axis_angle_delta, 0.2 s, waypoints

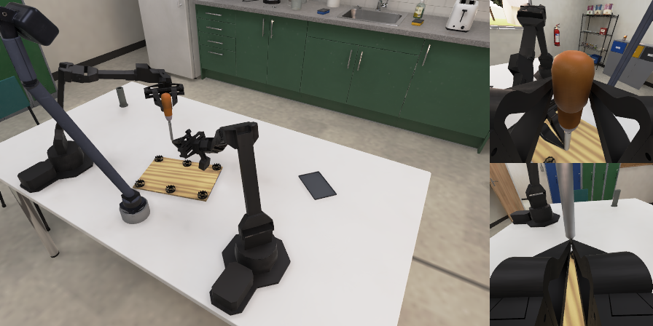R 283 38 898, -9 97 -24, 100 9 -2, 1. L 277 40 1069, -67 -73 -16, -74 67 2, 37. Camera -491 -757 1633, 68 40 -62, 52 -86 0

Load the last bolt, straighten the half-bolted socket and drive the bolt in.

right rotation: 0.84 0.31 -0.44 0.1; gripper: 0.0
left position: 0.1 -0.1 0.0; rotation: 0.02 -0.03 1.00 6.4; gripper: 3.2
